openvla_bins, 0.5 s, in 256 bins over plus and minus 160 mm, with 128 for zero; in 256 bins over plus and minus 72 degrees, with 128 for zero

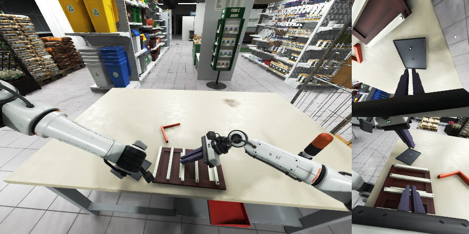R 36 203 555, -75 48 46, 10 -61 78, 7. L -216 182 541, -38 27 88, -54 71 -45, 11. Base. Head 4 38. Camera 539, 0 -79 -61

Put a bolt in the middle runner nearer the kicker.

128 129 129 128 128 128 17 128 132 131 113 137 158 42 128 128 128 128 128
